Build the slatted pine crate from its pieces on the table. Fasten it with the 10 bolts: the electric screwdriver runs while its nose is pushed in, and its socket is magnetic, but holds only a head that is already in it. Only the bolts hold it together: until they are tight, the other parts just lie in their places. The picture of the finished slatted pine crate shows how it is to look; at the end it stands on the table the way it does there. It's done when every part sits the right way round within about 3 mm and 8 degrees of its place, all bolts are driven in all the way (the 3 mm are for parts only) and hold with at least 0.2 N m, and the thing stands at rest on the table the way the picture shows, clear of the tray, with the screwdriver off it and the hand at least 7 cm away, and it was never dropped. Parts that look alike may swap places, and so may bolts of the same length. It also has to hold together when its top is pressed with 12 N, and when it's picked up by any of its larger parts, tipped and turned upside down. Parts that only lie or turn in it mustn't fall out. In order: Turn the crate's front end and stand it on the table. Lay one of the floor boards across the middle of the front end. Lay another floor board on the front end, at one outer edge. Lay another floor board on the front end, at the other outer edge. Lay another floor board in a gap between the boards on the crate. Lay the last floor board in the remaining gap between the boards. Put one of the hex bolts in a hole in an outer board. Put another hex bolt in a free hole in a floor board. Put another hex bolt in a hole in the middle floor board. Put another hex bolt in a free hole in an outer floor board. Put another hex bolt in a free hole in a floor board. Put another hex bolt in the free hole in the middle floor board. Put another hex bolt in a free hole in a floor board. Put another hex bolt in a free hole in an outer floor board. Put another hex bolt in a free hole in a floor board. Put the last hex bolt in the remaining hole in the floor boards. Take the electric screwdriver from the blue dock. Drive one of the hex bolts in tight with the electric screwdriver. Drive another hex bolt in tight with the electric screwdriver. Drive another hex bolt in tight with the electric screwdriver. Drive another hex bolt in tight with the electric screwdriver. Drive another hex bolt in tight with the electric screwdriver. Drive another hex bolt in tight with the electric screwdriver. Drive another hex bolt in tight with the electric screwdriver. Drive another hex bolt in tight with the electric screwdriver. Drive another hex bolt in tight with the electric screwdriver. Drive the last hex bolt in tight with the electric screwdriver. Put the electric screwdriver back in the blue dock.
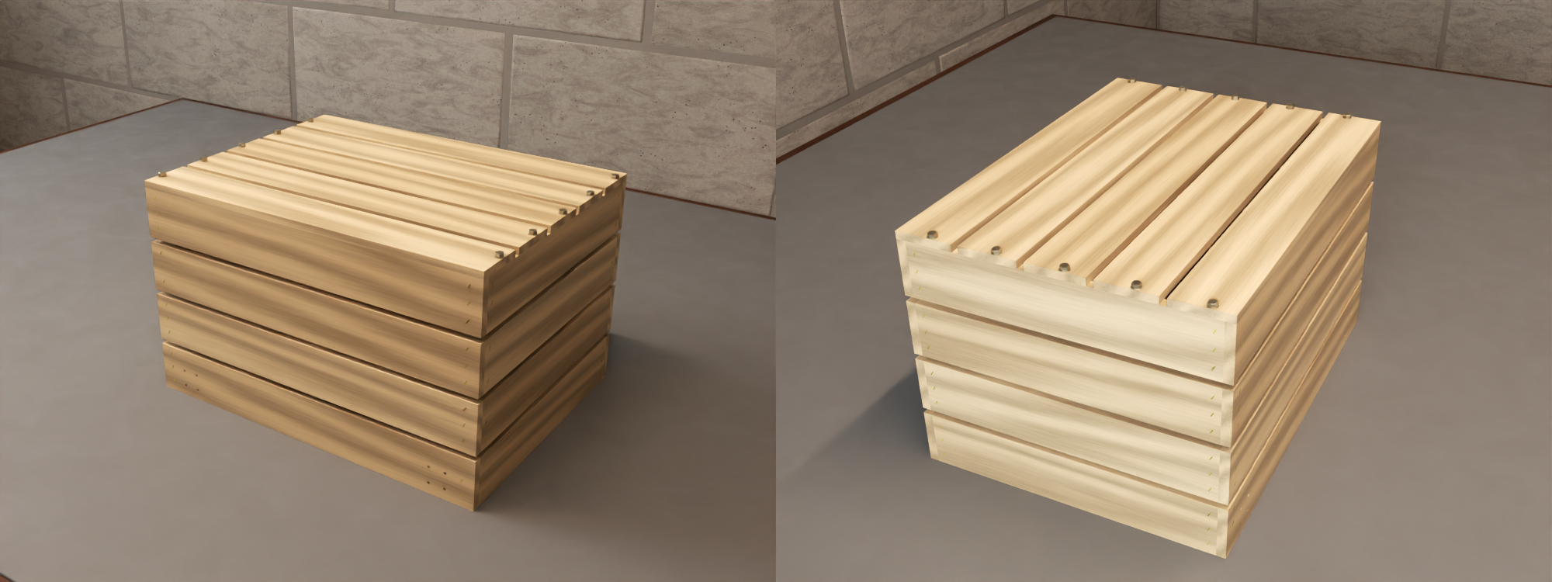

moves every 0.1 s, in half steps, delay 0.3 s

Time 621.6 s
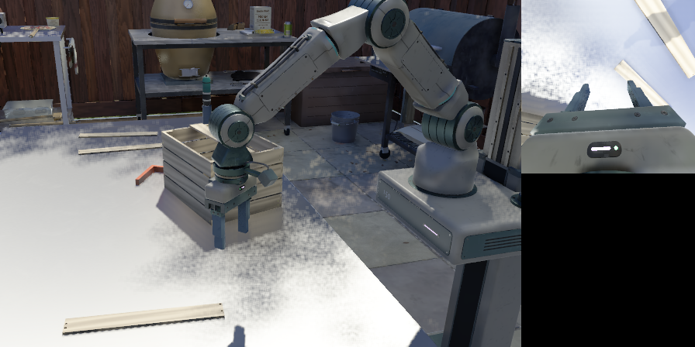C522 R491629476501600500453500412070e557524510

R514536403499456498500
R511534406498456501500
R510536412498460501500
R510536427498468501500
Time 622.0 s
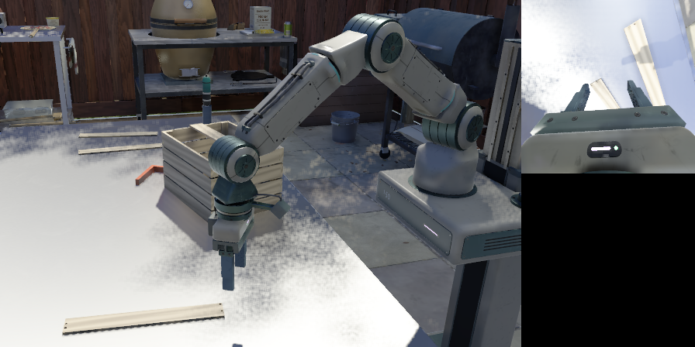C522 R494637455501600499484500401070e555534500

R508534448500476500500
R505530471500486500500
R502526489
R500518497
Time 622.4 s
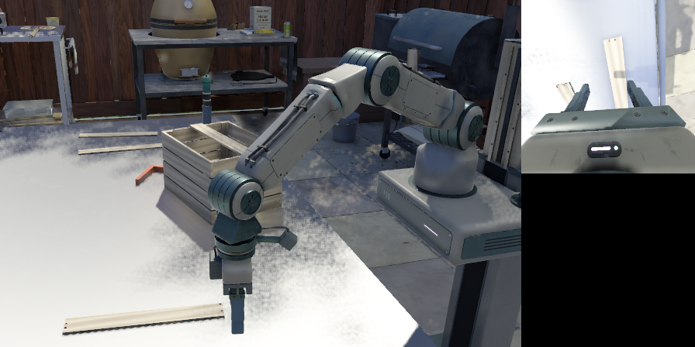C522 R496645436501600499513499401070e553548492

R500512500498500501500
R500508500
R500506500
hold
